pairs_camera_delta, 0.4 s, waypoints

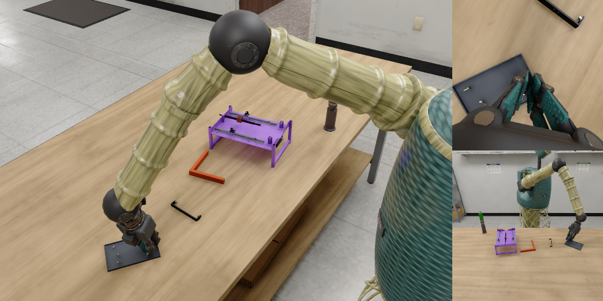R -215 262 1173, 15 58 80, 92 22 -33, 10. Base. Camera 946, -3 -79 -61

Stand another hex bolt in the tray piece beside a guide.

position x=-1 y=+4 z=+4 grip=-1 | base forward=+0 left=+0 turn_left=+0.0
